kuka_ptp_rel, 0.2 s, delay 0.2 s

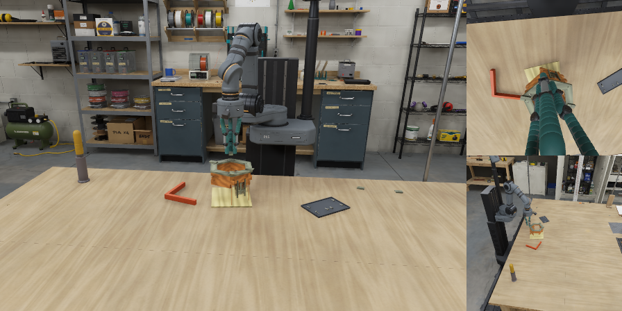R joints 41 -25 -3 134 -15 57 110, 388 -163 162, 1 1 -100, -61 79 0, 20. Torso joints 680. Base. Camera 1678 -31 595, -94 -9 -33, -10 100 0

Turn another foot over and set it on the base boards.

PTP_REL {A1 -0.01, A2 0.03, A3 0.13, A4 0.06, A5 0.05, A6 -0.21, A7 0.05}
GRIP(14.0)
